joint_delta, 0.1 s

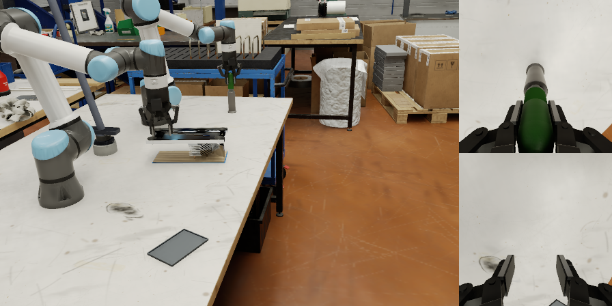R joints 3 -19 125 107 90 78, 393 -268 215, 0 0 -100, 97 26 0, 50. L joints -50 -9 124 115 89 -110, 415 630 178, 1 -1 -100, 87 50 1, 30. Camera 982 -1584 703, -24 89 -38, 97 24 -4

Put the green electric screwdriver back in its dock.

L500502500499499500470
